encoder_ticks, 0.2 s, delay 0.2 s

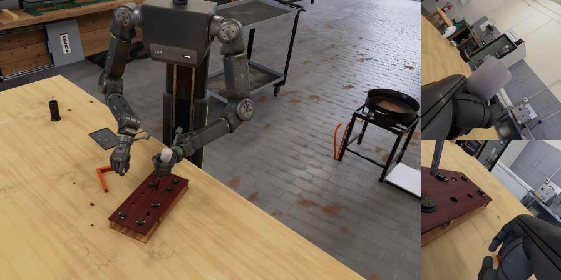R joints 7 17 -40 97 -15 -54 53, 488 -73 810, 19 10 -98, 98 -3 19, 3, tips 15 29 90, 15 51 92, 6 37 62, -8 34 55, -18 33 50. L joints 16 21 -43 85 -91 -27 -143, 593 69 977, 63 -76 18, -78 -62 7, 0, tips 30 -53 87, 17 -30 59, 4 -29 59, -7 -25 55, -18 -25 53. Torso joints 817. Base. Camera 1541 431 1787, -81 -14 -57, -22 97 8
2125,2240,1598,3155,1879,1439,2655,3,15,29,90,15,51,92,6,37,62,-8,34,55,-18,33,50,2229,2289,1559,3016,1018,1743,419,0,30,-53,87,17,-30,59,4,-29,59,-7,-25,55,-18,-25,53,817,0,0,2048

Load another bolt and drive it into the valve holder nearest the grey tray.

1954,2308,1660,3294,1819,1418,2764,2,15,29,90,15,51,92,6,37,62,-8,34,55,-18,33,49,2075,2304,1625,3162,1127,1671,442,0,29,-55,86,18,-40,47,4,-38,50,-8,-35,44,-19,-33,37,818,0,0,2048
